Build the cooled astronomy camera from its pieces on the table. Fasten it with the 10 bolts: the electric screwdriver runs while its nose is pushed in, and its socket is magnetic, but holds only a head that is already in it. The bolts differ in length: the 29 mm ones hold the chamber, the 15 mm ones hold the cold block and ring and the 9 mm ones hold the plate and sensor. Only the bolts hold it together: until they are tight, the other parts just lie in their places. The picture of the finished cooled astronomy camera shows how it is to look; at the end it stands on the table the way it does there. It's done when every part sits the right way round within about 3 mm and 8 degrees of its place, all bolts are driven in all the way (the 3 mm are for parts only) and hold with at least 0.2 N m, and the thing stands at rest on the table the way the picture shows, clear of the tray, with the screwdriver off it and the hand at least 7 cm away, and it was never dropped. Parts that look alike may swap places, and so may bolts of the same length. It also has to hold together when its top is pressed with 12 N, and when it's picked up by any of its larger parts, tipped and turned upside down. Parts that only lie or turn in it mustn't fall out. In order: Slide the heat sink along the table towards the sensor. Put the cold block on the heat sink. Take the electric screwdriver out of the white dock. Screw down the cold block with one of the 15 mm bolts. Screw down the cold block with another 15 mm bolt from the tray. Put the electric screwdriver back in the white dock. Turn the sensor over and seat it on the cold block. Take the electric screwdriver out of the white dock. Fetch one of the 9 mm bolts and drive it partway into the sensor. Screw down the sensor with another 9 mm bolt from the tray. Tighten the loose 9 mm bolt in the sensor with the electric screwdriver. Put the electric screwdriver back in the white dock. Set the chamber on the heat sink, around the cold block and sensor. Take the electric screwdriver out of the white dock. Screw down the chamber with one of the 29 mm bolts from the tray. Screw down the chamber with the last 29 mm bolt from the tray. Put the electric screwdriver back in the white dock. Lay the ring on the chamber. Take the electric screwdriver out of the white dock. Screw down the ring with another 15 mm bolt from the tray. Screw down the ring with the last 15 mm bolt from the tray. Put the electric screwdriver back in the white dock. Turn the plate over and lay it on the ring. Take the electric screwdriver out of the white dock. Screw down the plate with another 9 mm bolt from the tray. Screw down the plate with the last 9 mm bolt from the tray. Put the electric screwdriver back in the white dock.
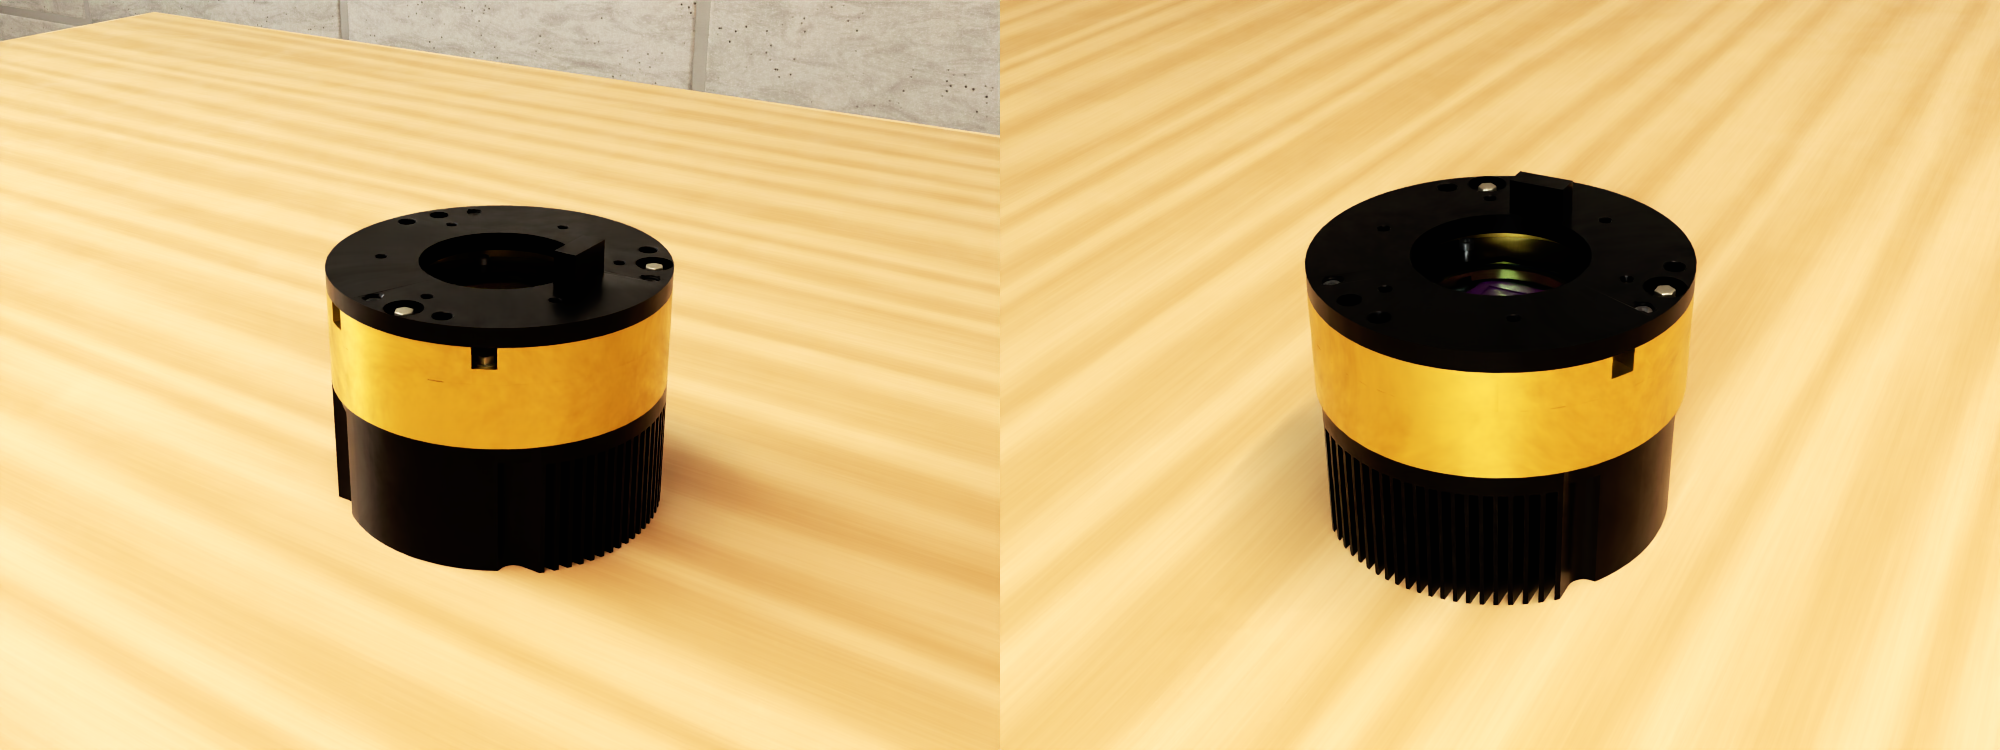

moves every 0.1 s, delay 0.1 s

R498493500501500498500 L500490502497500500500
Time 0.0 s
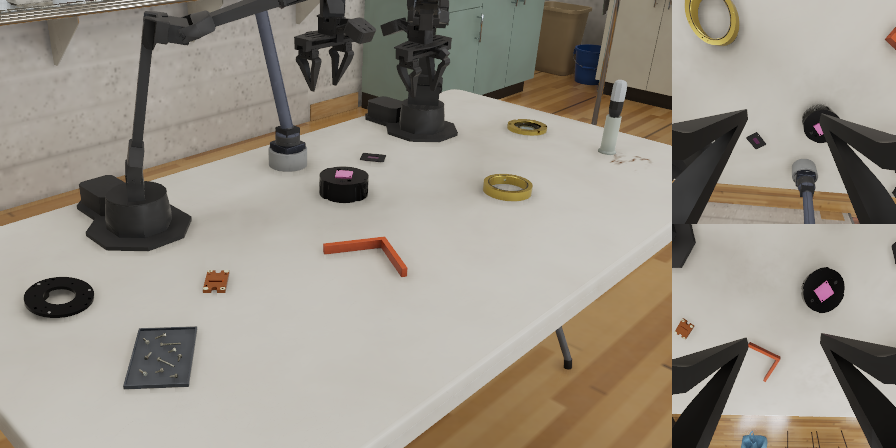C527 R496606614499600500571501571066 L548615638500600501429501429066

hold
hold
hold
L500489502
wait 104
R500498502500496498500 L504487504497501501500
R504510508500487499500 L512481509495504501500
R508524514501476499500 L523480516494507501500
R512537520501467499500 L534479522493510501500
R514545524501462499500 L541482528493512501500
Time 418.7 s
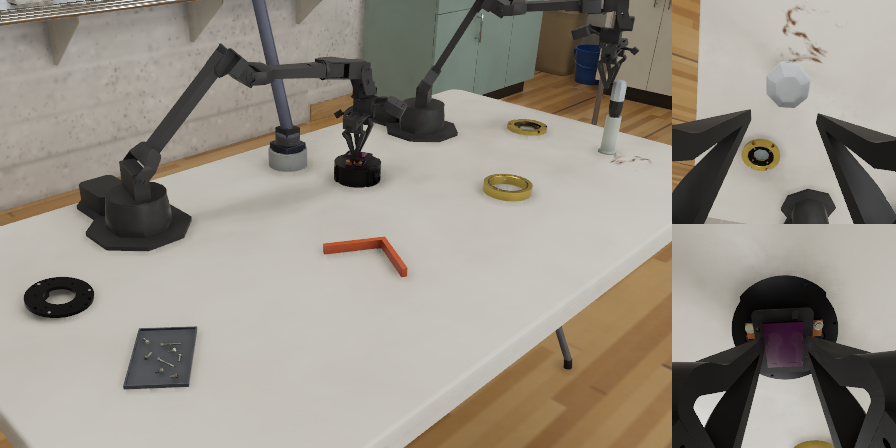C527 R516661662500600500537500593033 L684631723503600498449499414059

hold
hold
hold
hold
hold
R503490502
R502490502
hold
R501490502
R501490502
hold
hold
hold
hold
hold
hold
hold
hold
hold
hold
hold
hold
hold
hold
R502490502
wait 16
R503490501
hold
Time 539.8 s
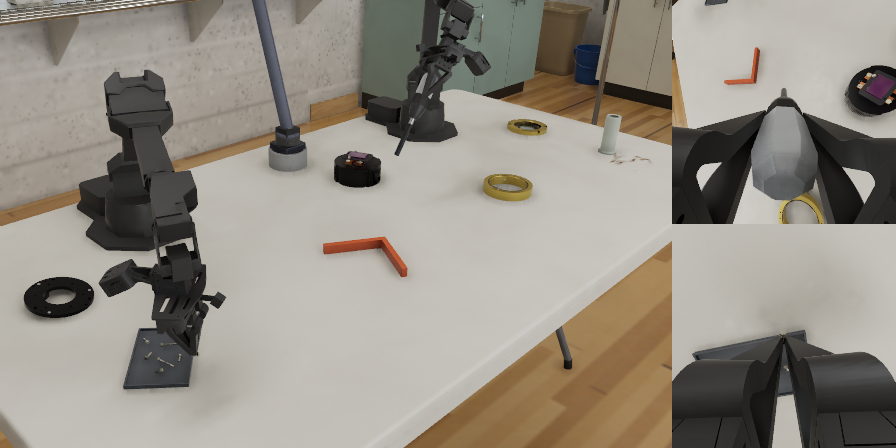C527 R452666468507600500489501401002 L548615632460580455470536589033

R568472529495487489500
R568473531496487488500
R567473534496487488500
R565473538496488488500
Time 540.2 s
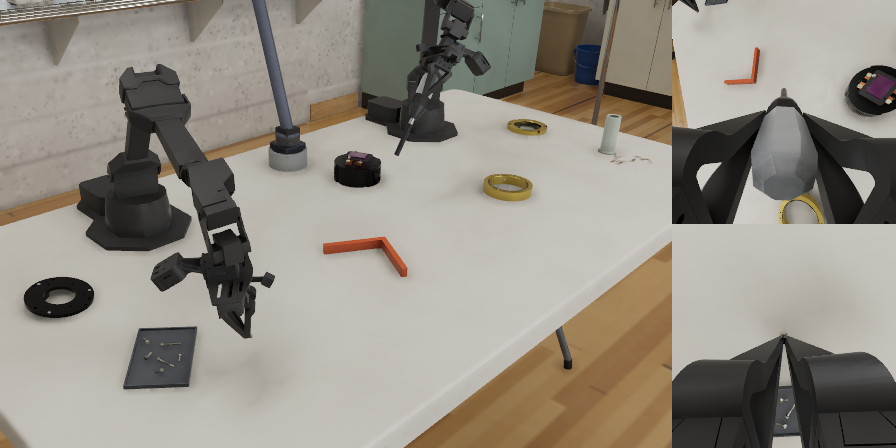C527 R471665478515599502502502400002 L548615632460580455470536589033

R565473541497488488500
R563472545497488488500
R561470548498488487500
R558469551498488487500
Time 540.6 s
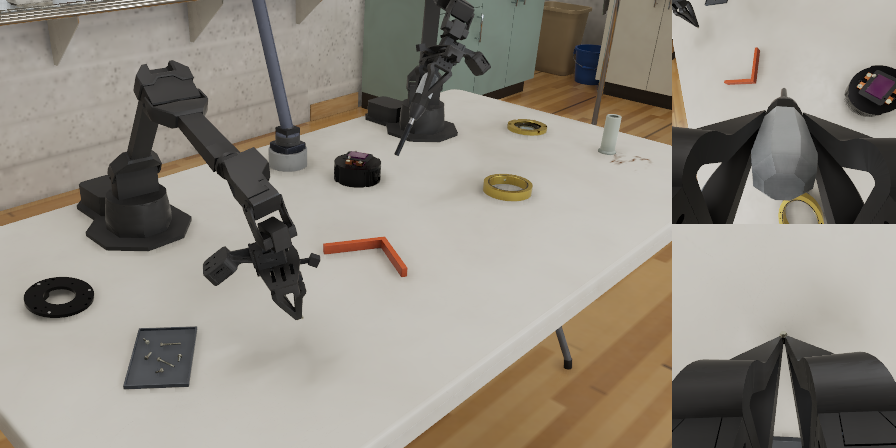C527 R490664491524597506515502401002 L548615632460580455470536589033

R556469552498488487500
R554469554498488487500
R552469557499488487500
R549469560500489488500
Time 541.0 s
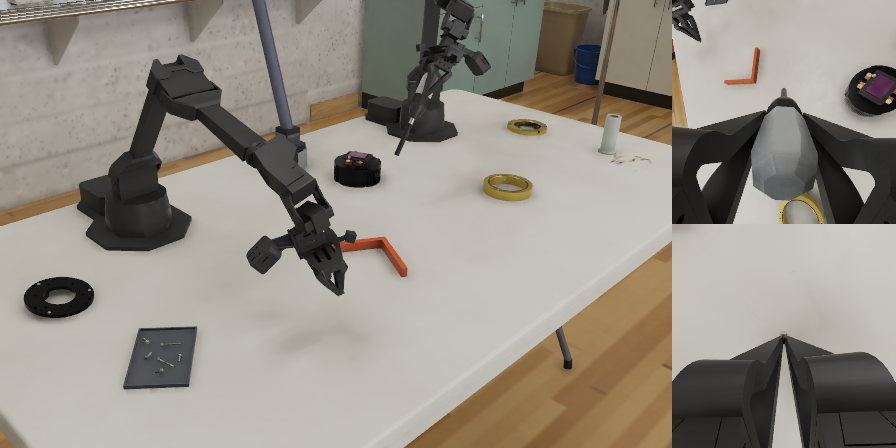C527 R506662507532594511527502404002 L548615632460580455470536589033

R548469562500489488500
R546469564500489488500
R543468566501489487500
R538469568501489487500
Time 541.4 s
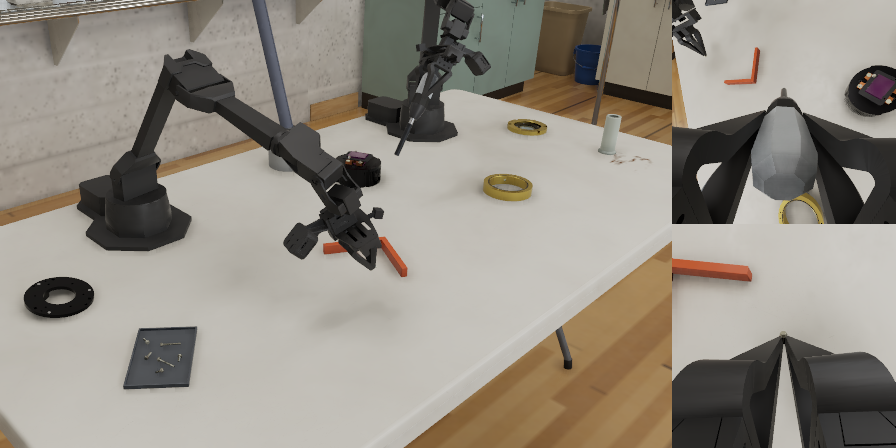C527 R520661526538591518538503408002 L548615632460580455470536589033

R533470569502489487500
R529469571502490488500
R527468572502490488500
R524466573503490488500
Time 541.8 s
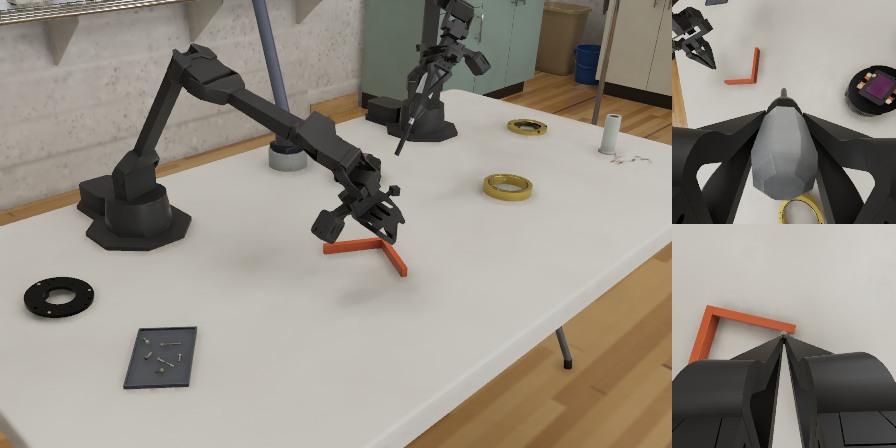C527 R530659547543586527549503413002 L548615632460580454470536588033

R523466573503490488500
R520466572504490489500
R518466571504491489500
R516465571504491489500
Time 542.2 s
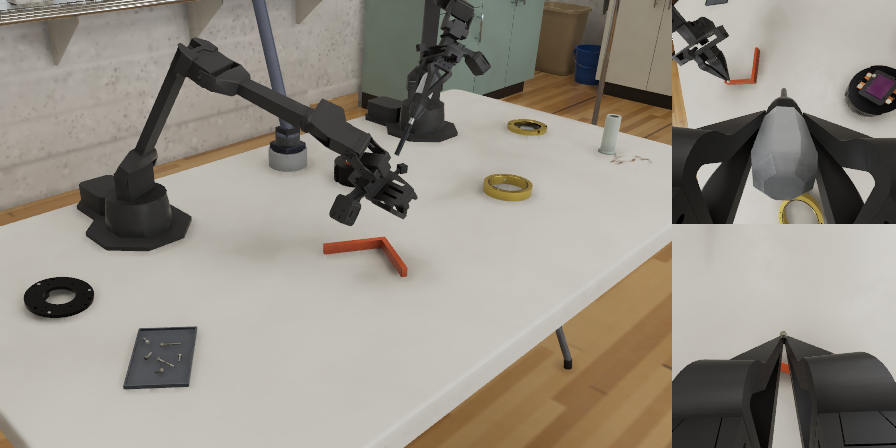C527 R537656569546581536558503419002 L548615632460580454470536588033

R514464572504491489500
R510464570505492490500
R505463567505493491500
R501464558
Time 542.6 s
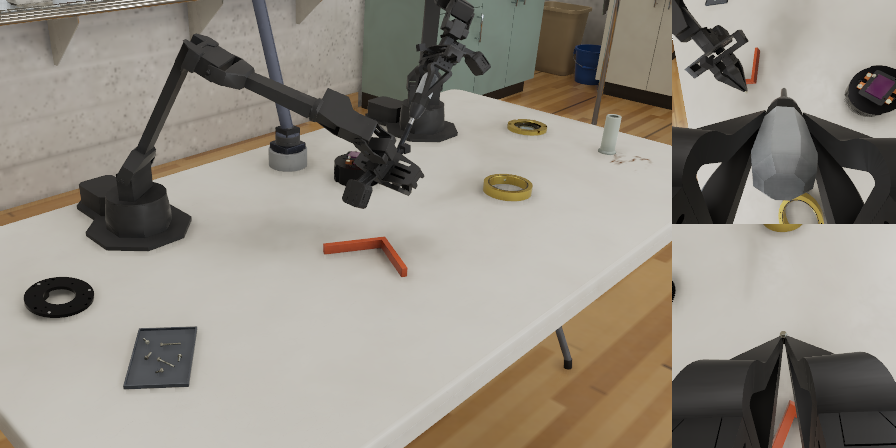C527 R541653591546576545566504425002 L548615632460580454470536588033

R499465548502497493500
R499467536
R499470524
R500472515
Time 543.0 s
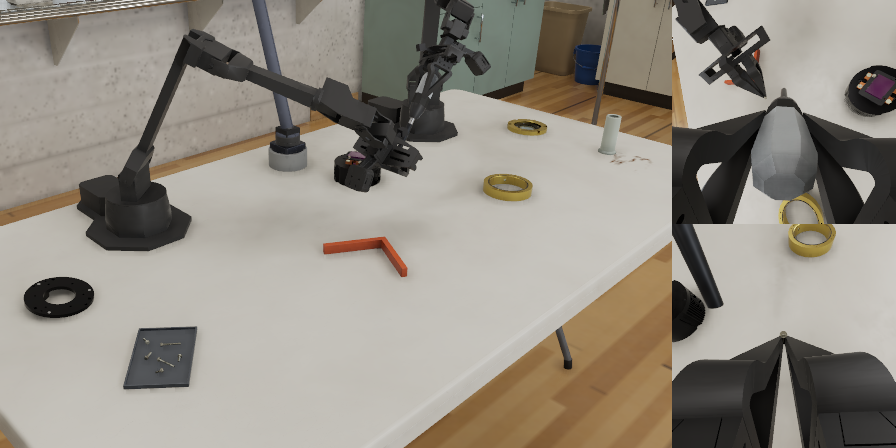C527 R541650606546574549569505428002 L548615632460580454470536588033

R501474507500500495500
hold
hold
hold
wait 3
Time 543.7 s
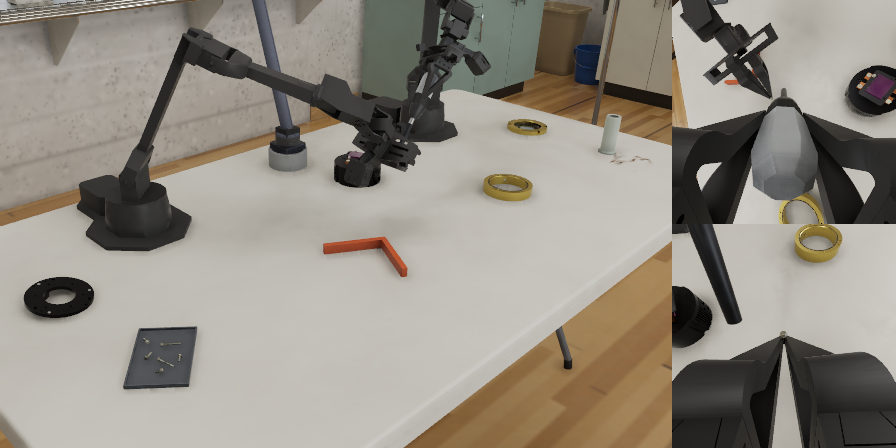C527 R540649610546574550569505428002 L548615632460580454470536588033

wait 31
R501476502
R498475505
R494473510
R489471514501500495500
R486469517
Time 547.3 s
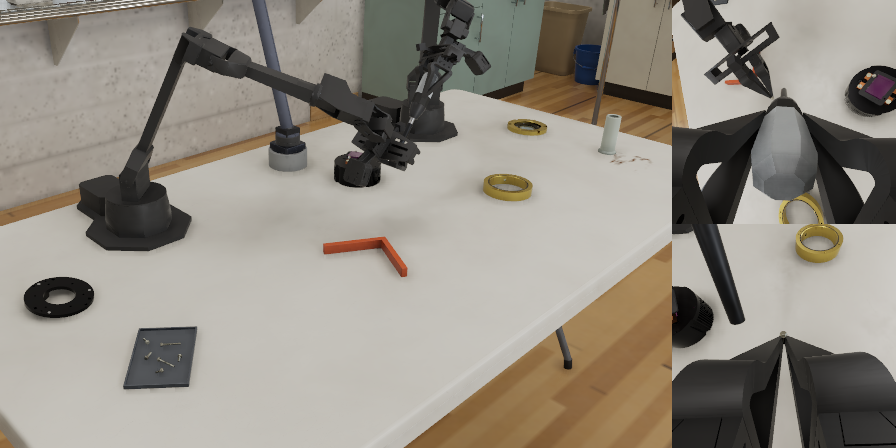C527 R540649610546574550569506428002 L548615632460580454470536588033

R486470516
R488472514
hold
hold
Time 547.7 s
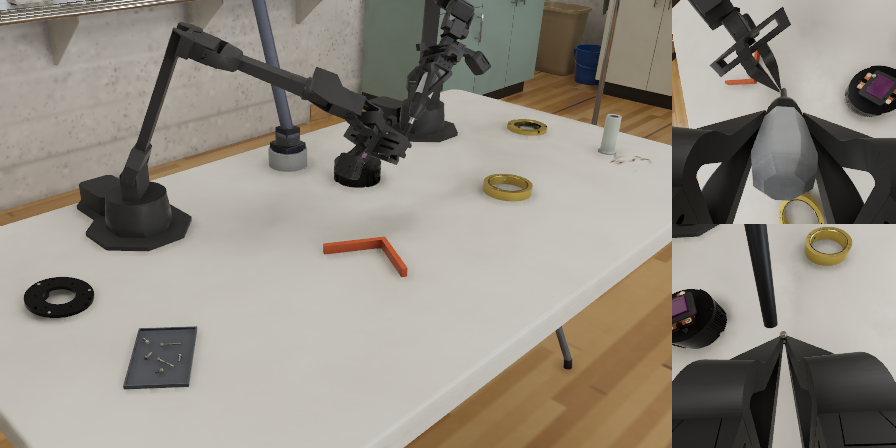C527 R535647615545574550570506429002 L548615632460580454470536588033

hold
R500477502
hold
hold
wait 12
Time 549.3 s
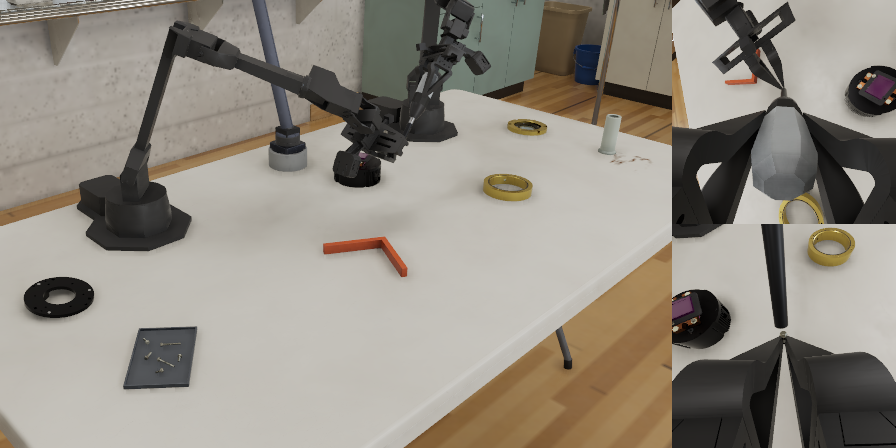C527 R534646616546574550570506429002 L548615632460580454470536588033

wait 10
R502474503
R503470504
R503469505
hold
hold
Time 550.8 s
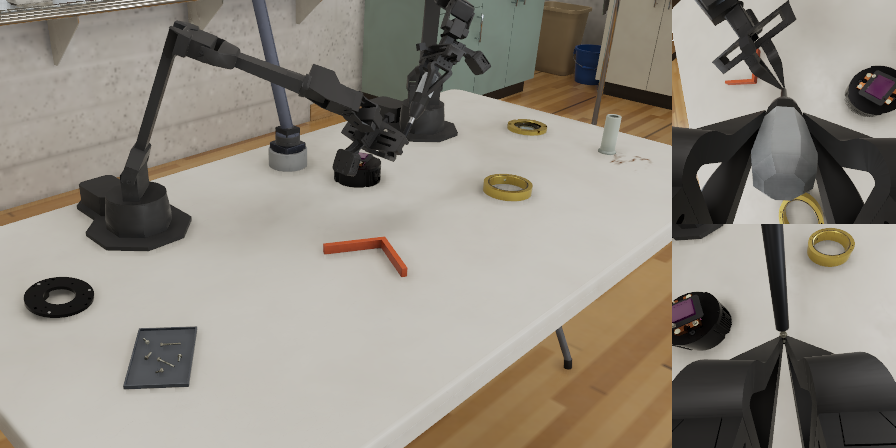C527 R534646616545574550569506428002 L548615632460580454470536588033

hold
hold
hold
hold
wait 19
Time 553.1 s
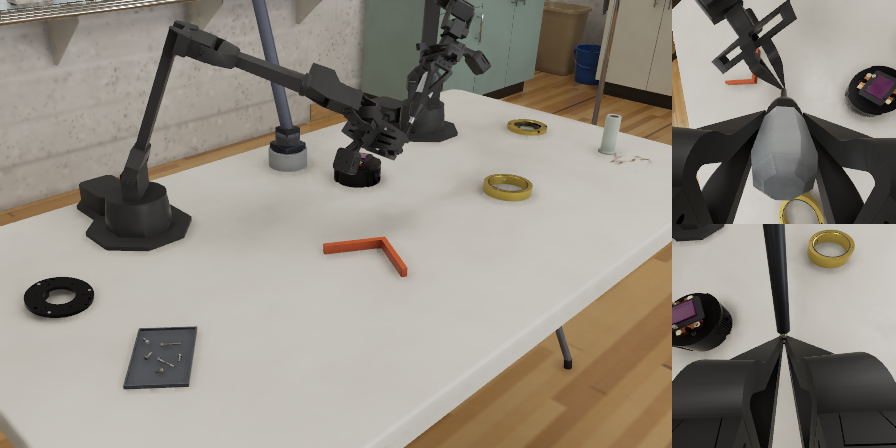C527 R534645617545574550569506428002 L548615632460580454470536588033

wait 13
R502474501
R503473499
R503472498
hold
hold
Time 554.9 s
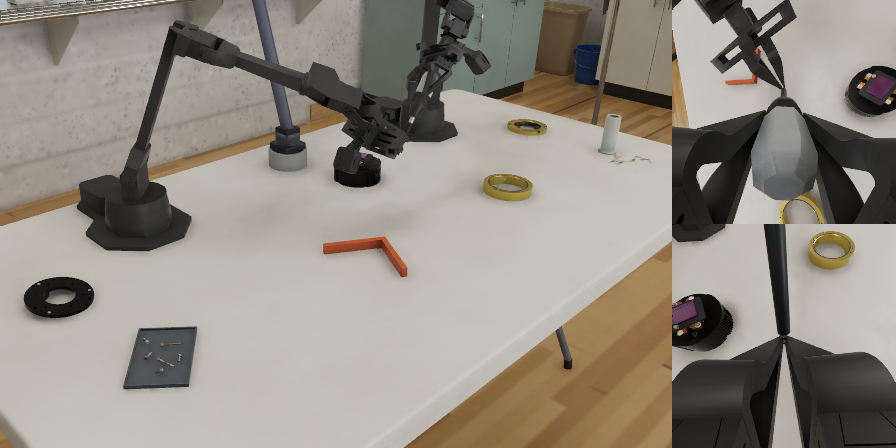C527 R535645617545574550570506429002 L548615632460580454470536588033

hold
hold
hold
hold
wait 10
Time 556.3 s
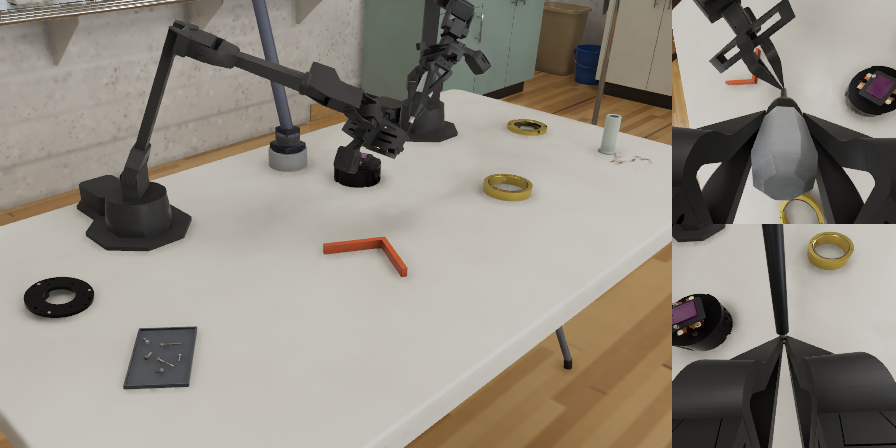C527 R535644616545574550570506429002 L548615632460580454470536588033

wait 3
R502476499
R501478499
R500480499
hold
hold
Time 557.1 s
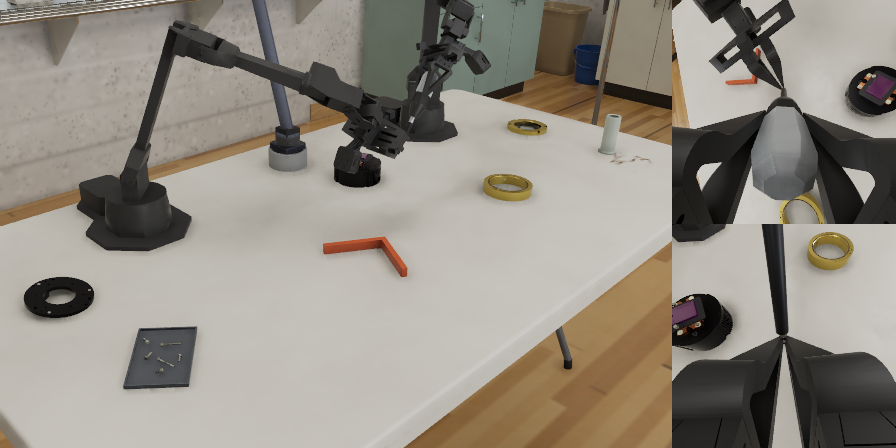C527 R535644616545574550570506429002 L548615632460580454470536588033

hold
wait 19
R502475501
R503471503
R504470504
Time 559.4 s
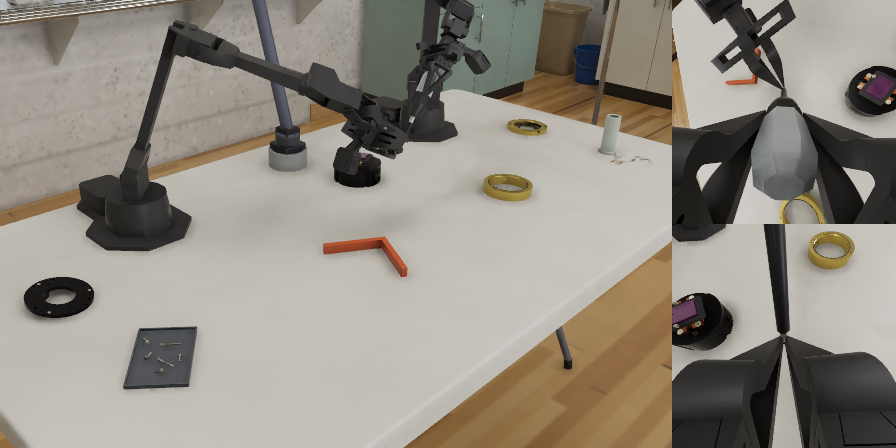C527 R534645617545573550570506429002 L548615632460579454470536588033

L499479502495499501500
L499479502499491506500
L499480502504480513500
L499481503509471518500
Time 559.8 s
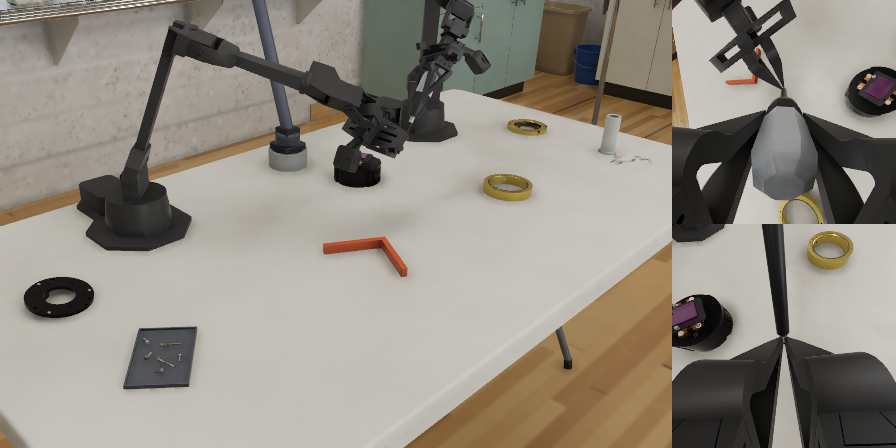C527 R535644617545574550569506428002 L548615632460579454468535588033

L498481503511467521500
R502473504501500494500 L498481503512466522500
L498481503513465522500
L498481503513465522500
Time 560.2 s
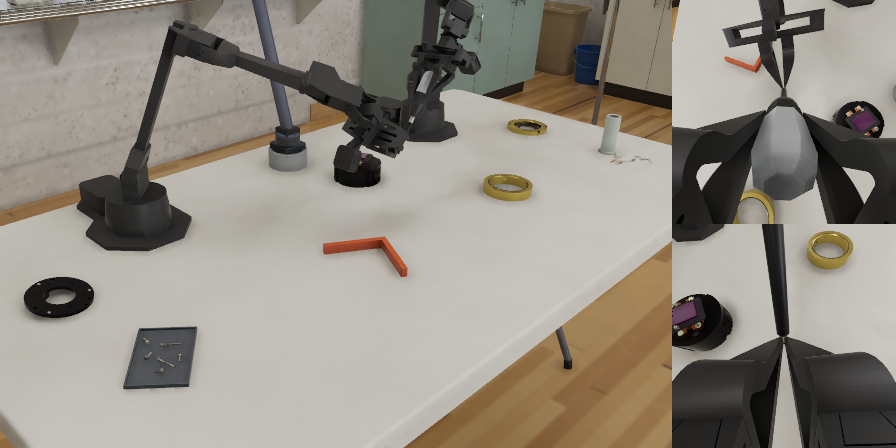C527 R535644617545574550569506428002 L548615632460579453434511575033

L499482504513465522500
L499482504513466521500
L499482504512467521500
L499482504508475516500
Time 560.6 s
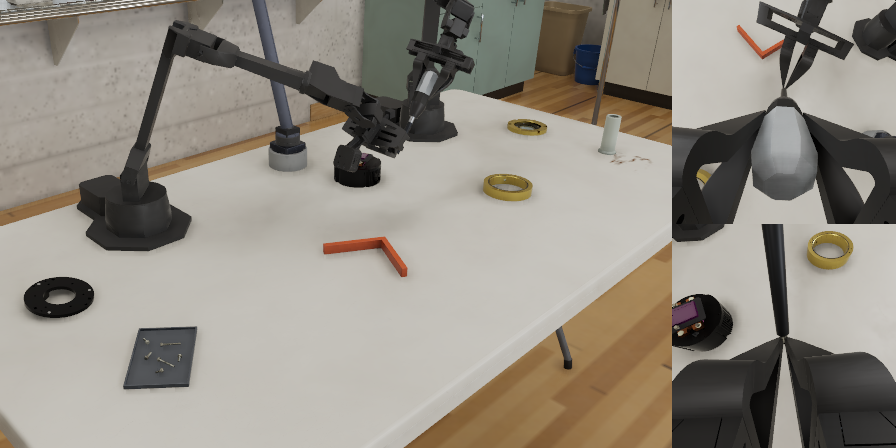C527 R535644617545574550569506428002 L548615632461579453411481542033

L499482503503485510500
L498482503
hold
R503473503
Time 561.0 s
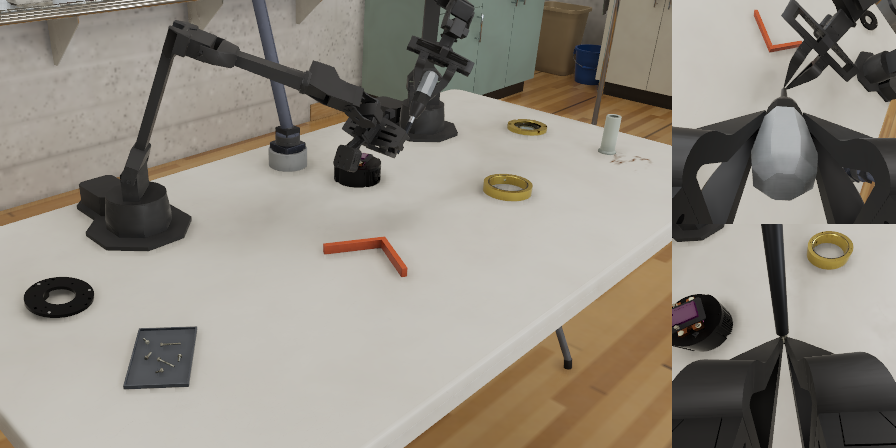C527 R535644617545574550569506428002 L548615632461579453408465519033

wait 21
L498483503
R502473504
R502472504
R502471504 L498483503493505498500
L498482503488515491500
L498482503483525485500
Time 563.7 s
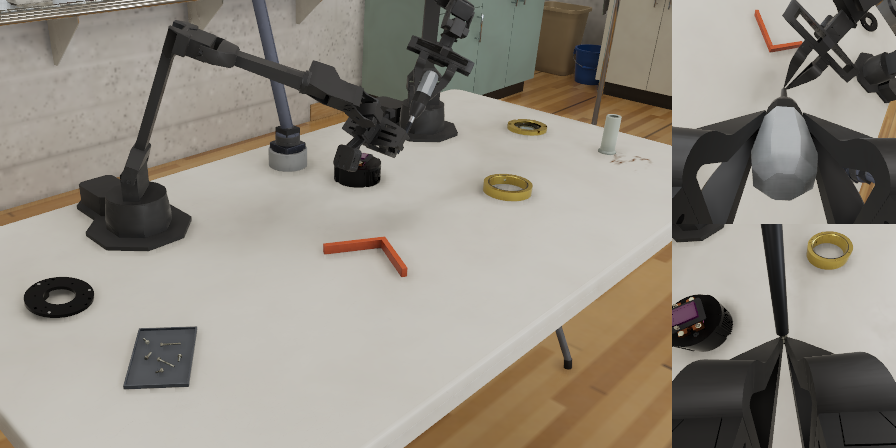C527 R535644617545574550569506428002 L548614632461579453408466519033

L497482503480531481500
L497482503478533480500
L497482503478534479500
L497483503478535479500
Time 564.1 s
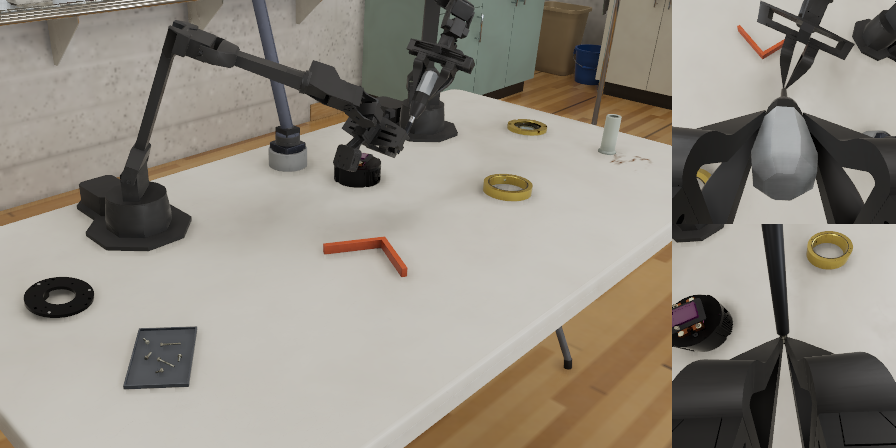C527 R535644617545574549569506428002 L548614632461579453415488551033

L497483503478535479500
L497483503478535479500
R502471504 L498483503478534480500
L498483503481529483500
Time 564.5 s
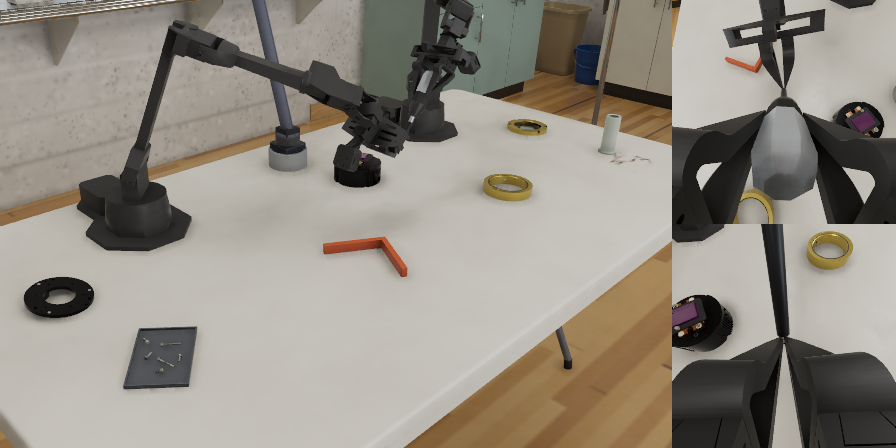C527 R535644617545574550569506428002 L548614632461579453443519580033

L498483503486519489500
hold
hold
hold
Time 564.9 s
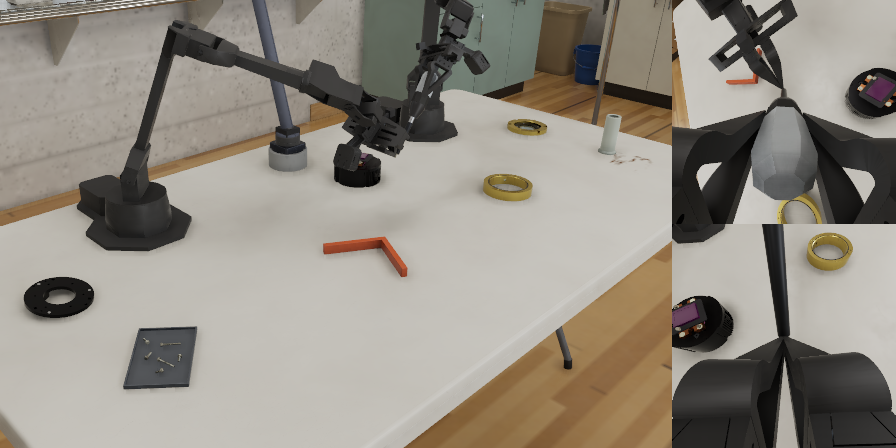C527 R535643617545574550569506428000 L548615632461579453469536588033

hold
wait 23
R501488500500500497500 L499490501497500500500
hold
hold
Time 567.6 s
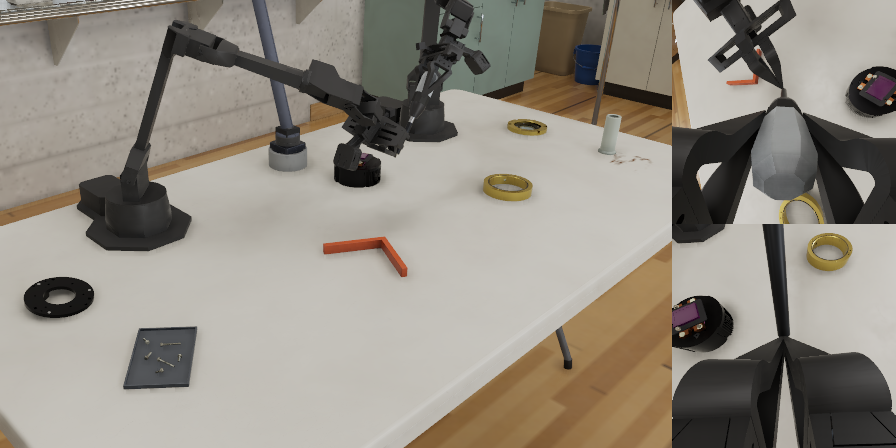C527 R535643617546574550569506428000 L548615632461579453469537588033

hold
hold
hold
hold
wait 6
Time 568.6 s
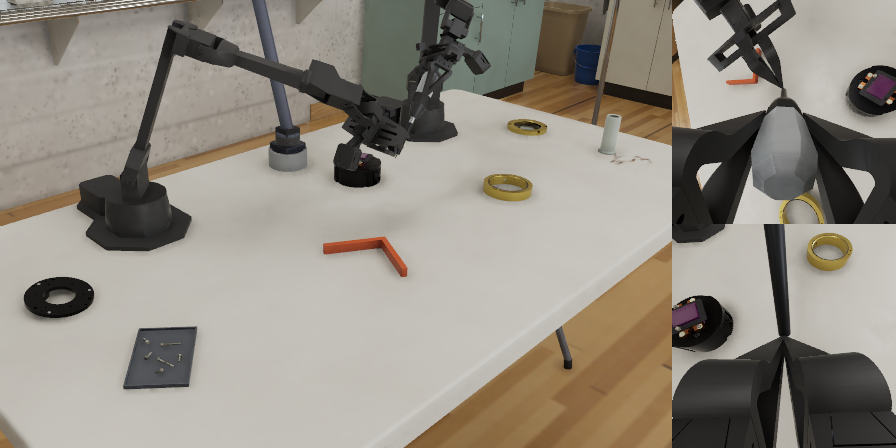C527 R535643617546574550569506428000 L548615632461579453470537588033

hold
hold
hold
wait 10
L499489500497500501500
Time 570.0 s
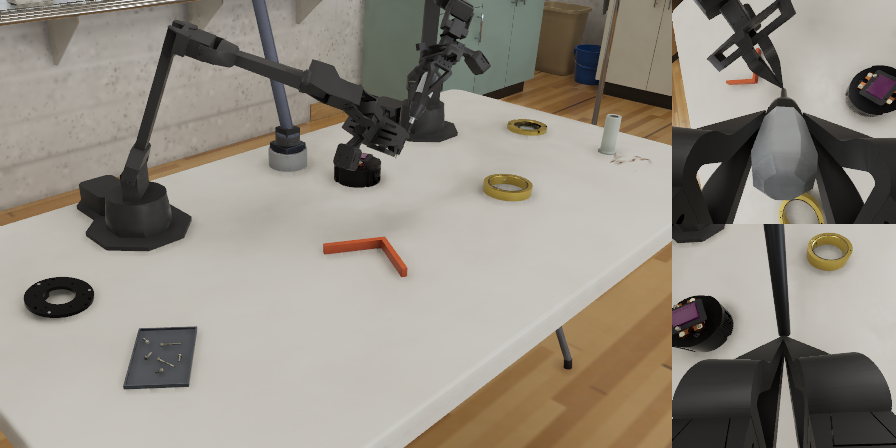C527 R535643617545574550569506428000 L548615632461579453470537588033

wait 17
L499488500
hold
hold
hold
hold
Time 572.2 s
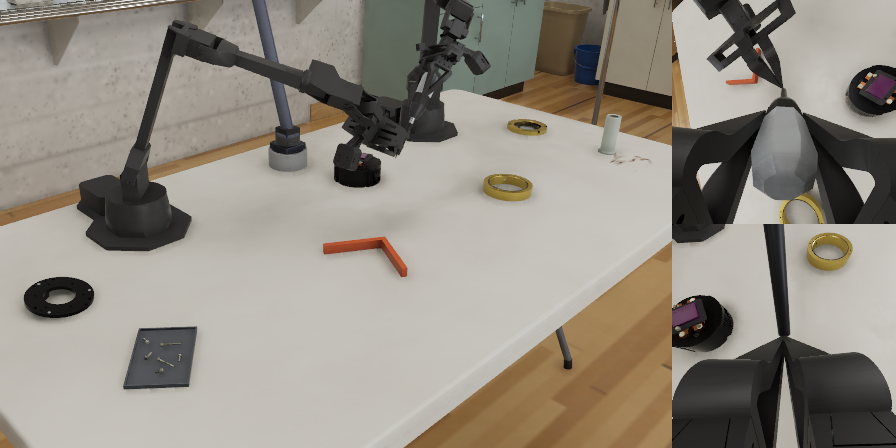C527 R535643617545574550569506428000 L548615632461579453470537588033

hold
hold
hold
hold
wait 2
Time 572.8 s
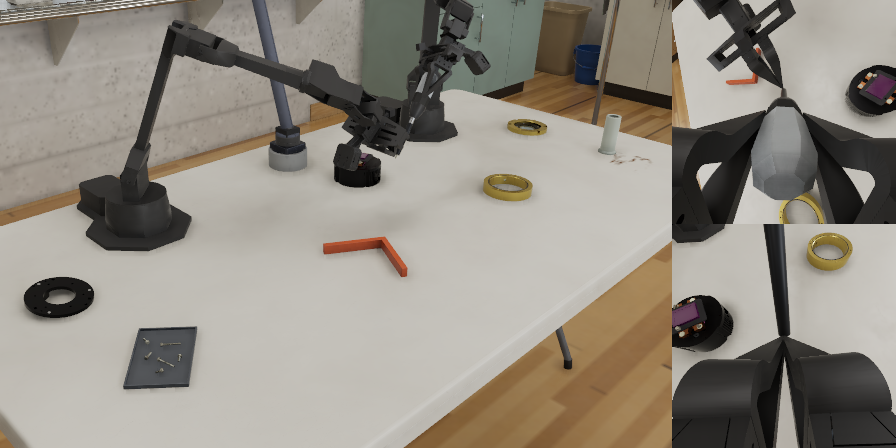C527 R535643617545574550569506428000 L548615632461579453470537588033

hold
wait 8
R501488500500500497516
R501489499
R501489499500500497540
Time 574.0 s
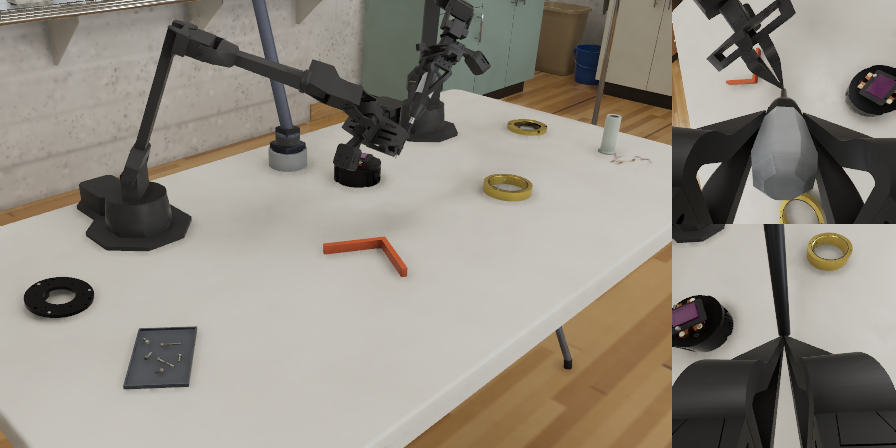C527 R535643617545574550569506428005 L548615632461579453470537588033

R501489499501500497540
R501489499501501497540
R500490499501501498533
hold
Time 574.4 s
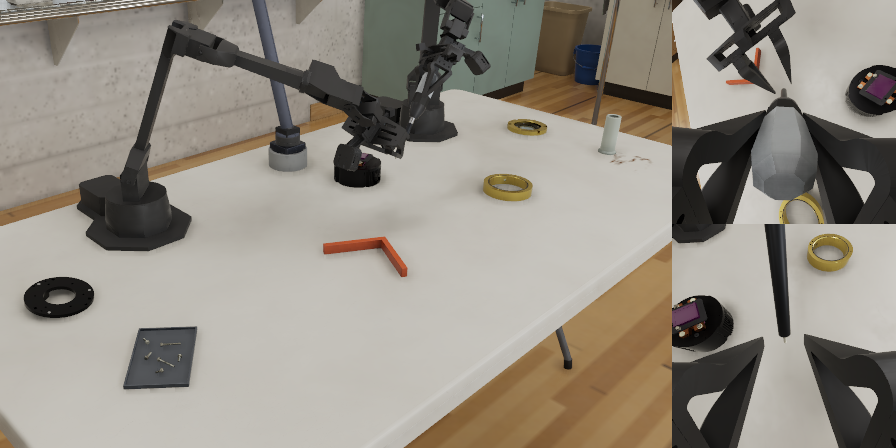C527 R535643617546574550570505428041 L548615632461579453470537588033

R501489499
hold
hold
hold
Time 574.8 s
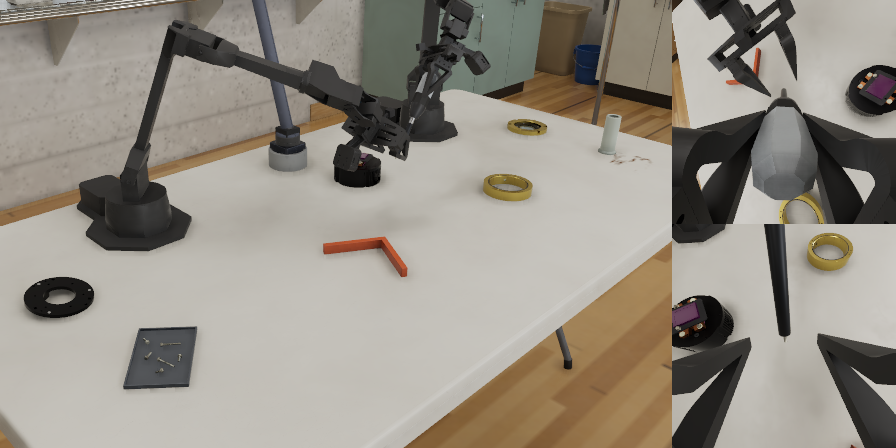C527 R535643617546574550569506428061 L548615632461579453470537588033

hold
hold
hold
R501489499500500497500
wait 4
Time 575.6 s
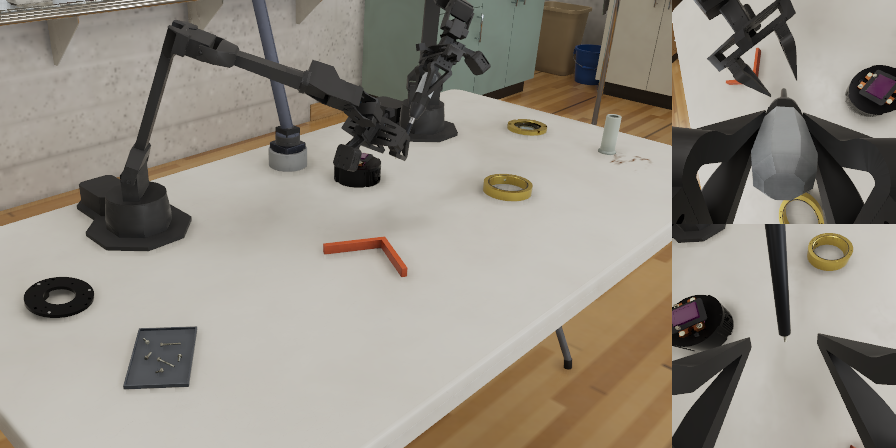C527 R535644617546574550570505428061 L548615632461579453470537588033

hold
hold
hold
hold
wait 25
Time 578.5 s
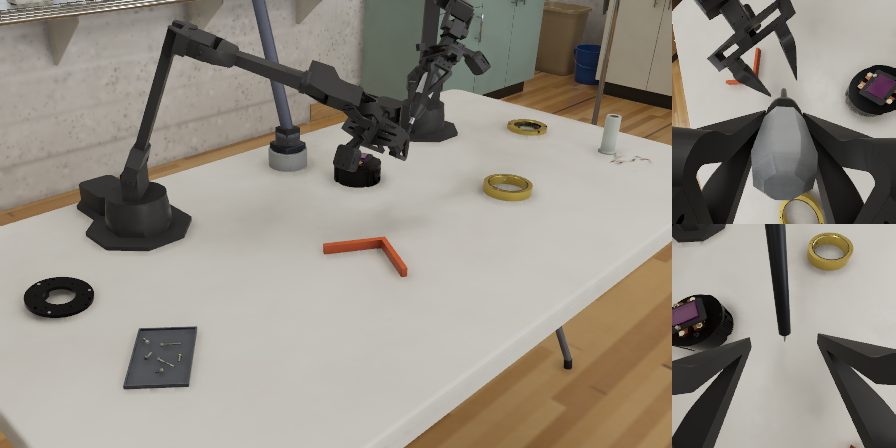C527 R534644617545574550570505428061 L548615632461579453470537588033

hold
hold
hold
hold
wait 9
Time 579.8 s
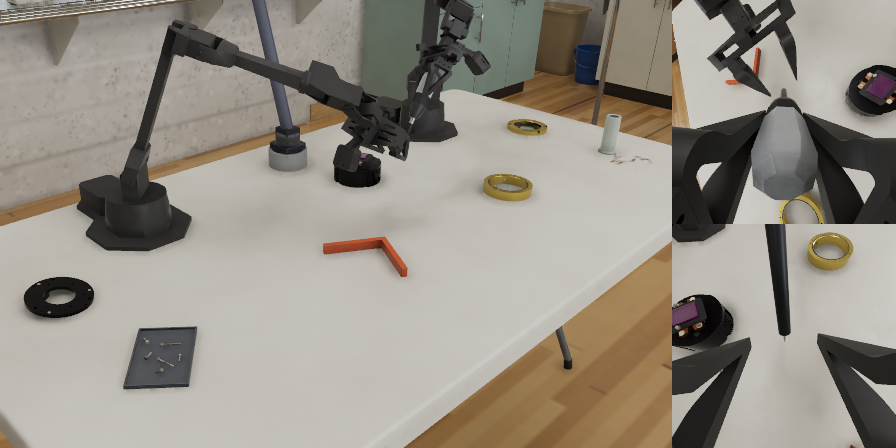C527 R534644617545574550570506428061 L548615632461579453470537588033

hold
hold
hold
hold
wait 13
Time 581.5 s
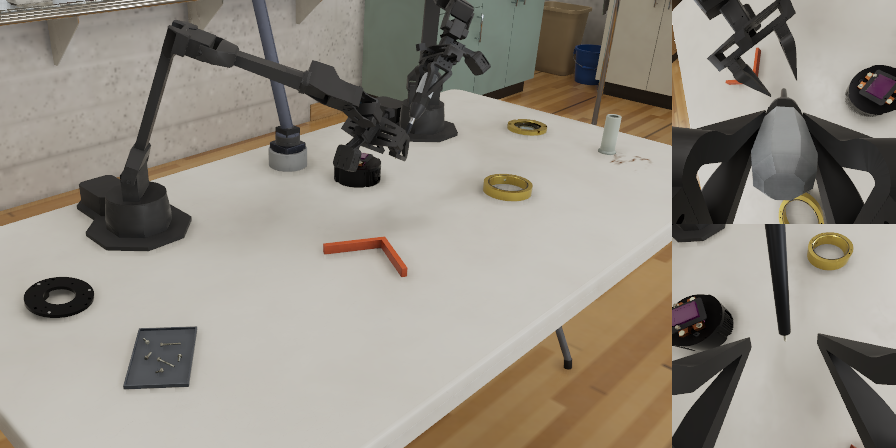C527 R534644617545574550570506428061 L548615632461579453470537588033

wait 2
R499483498 L499486500
R495470494500500495500 L499481501495500501500
R490459487499500493470 L498477501
R488454477496498492500 L496476502495501500500
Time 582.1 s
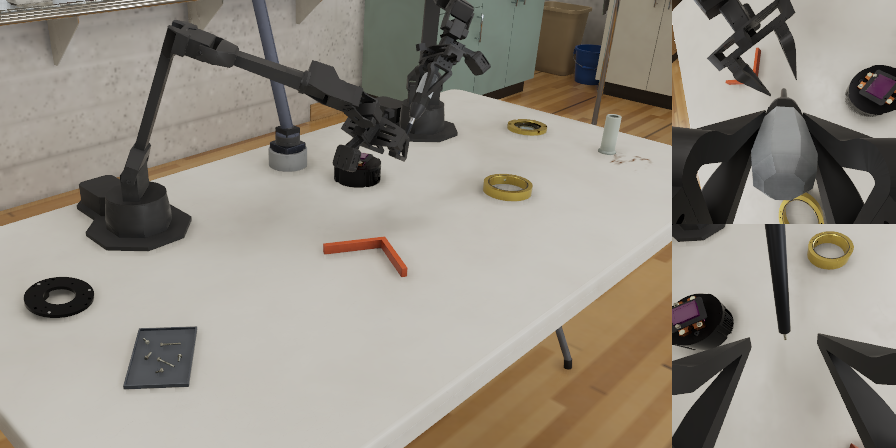C527 R534643616545574550570506428061 L548615632461579453470537588033

R490459465493495491500 L493477504496502499500
R495477452488492491500 L486483507498505497500
R500491442485490491500 L478488513501508495500
R502494436483489490500 L469491521504513493500
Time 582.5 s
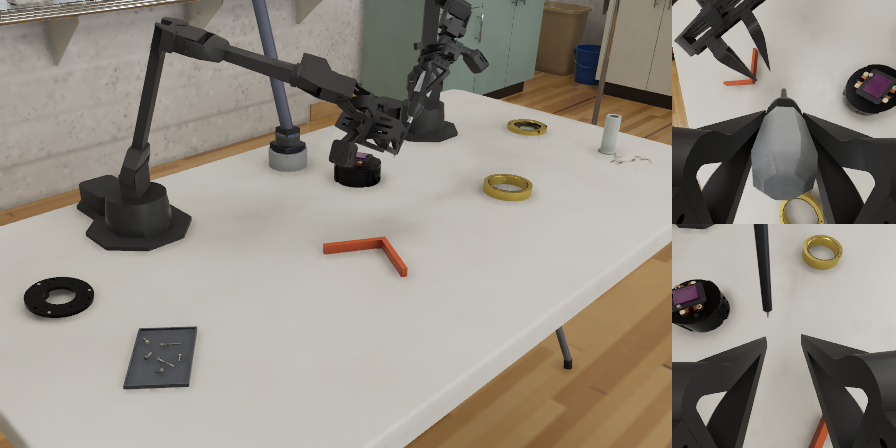C527 R531639606546576546574496433031 L546615633461581456473536589033

R501496433482488490500 L463493529506516490500
R498501430481487491500 L459494535508518487500
R495504427480486492500 L459494539508519485500
R491505426479485494500 L461492541508519484500
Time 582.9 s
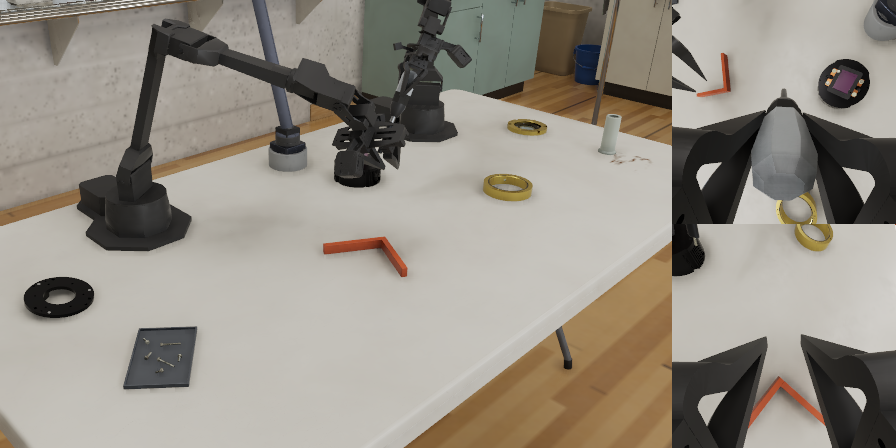C527 R531640585547580538582477447031 L536617642465589471492528596033

R487505426480485495500 L465491542508519483500
R483505427480484496500 L468489542507518482500
R480504428481484497500 L472490541507517482500
R478504428481484498500 L477494539506515482500
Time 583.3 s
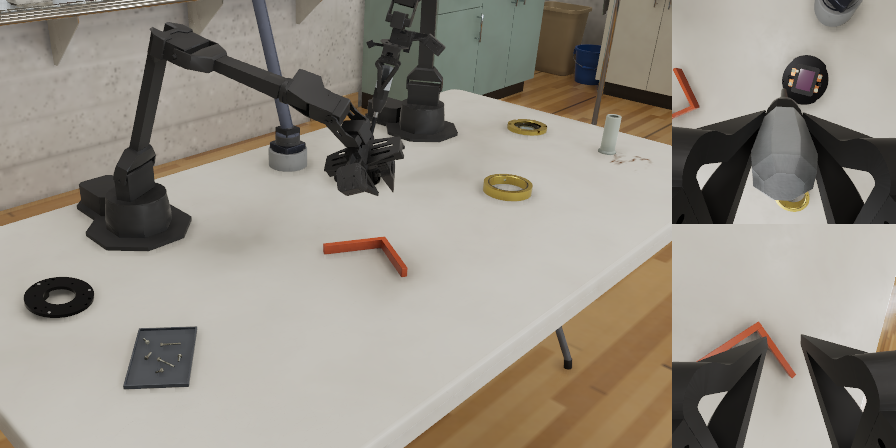C527 R526643563545585528588463470031 L525619655479597488516515598033

R476503428482484499500 L484496534504512485500
R473502428482484499500 L490493524500508490500
R470501430483484500500 L495491516497505495500
R468501434484484501500 L499491510
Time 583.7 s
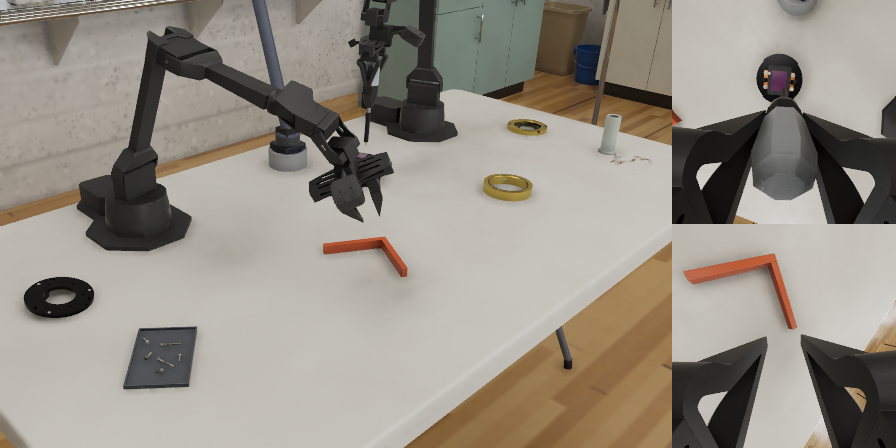C527 R518647542541589519591459495031 L520620665494600496530505595033

R466501437485484502500 L500489507
R463503437486484503500
R459503437486483504500 L501484504
R455504439487483505500 L501483503
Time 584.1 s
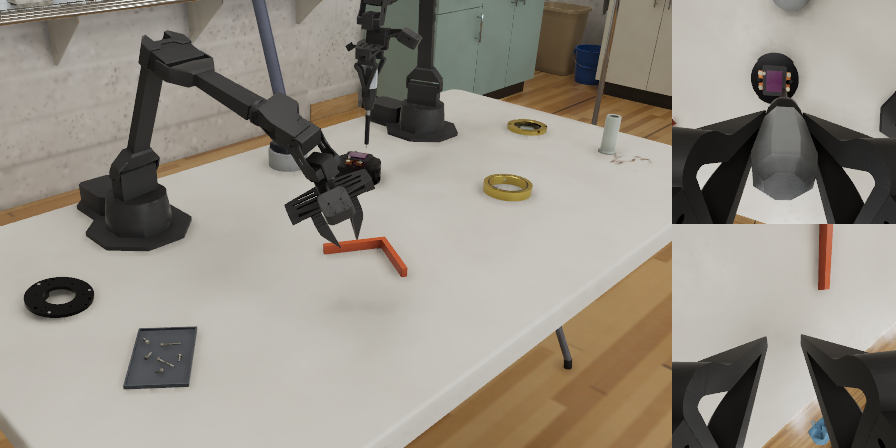C527 R507649523535593512591463518031 L519622666496600497532504595033

R452503441488483505500
R450503444488483505500
R448502445489482506500
R445501447490482507500
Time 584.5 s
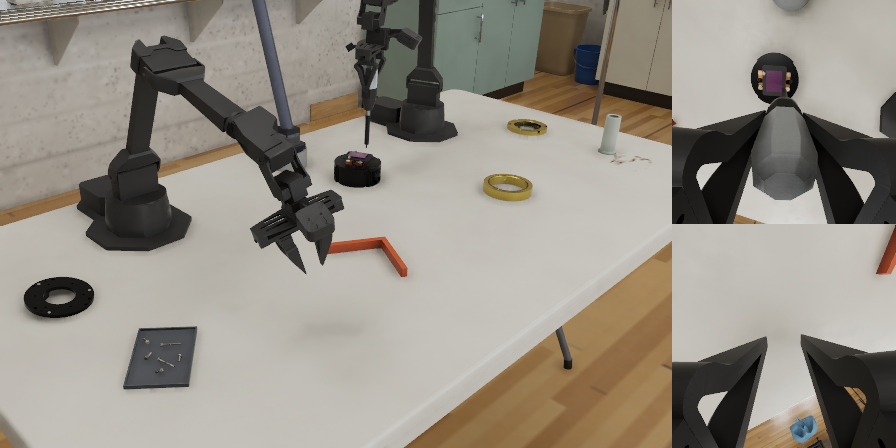C527 R492652505527596506587473541031 L519622666496600497532504595033

R442500449491482507500
R439500453492482507500
R438501456493482508500
R437502460494483508500
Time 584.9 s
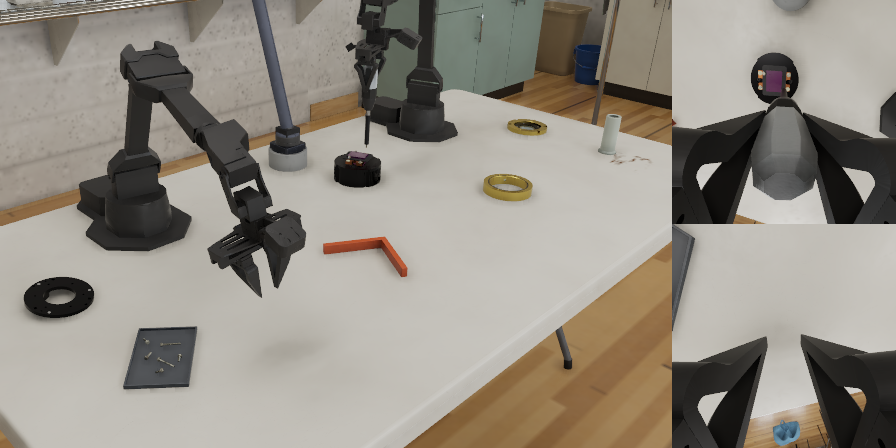C527 R474655491518598503578484561031 L519622666496600497532504595033

R437502463495483508500
R438500466496484508500
R440500470497484507500
R443504475498486507500
